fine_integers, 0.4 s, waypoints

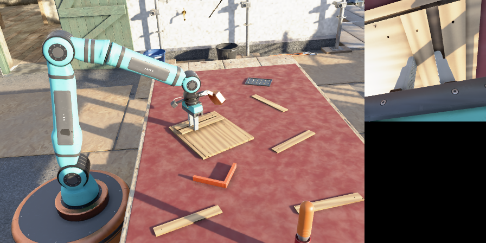R 644 93 30, 0 -1 -100, -49 87 -1, 33. Base. Camera 653 -1273 832, -4 87 -49, 100 0 -8
64371,9250,2951,-7927,30389,-159,3316,0,0,0

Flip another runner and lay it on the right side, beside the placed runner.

64495,9277,2237,-7958,30385,-224,2330,0,0,0
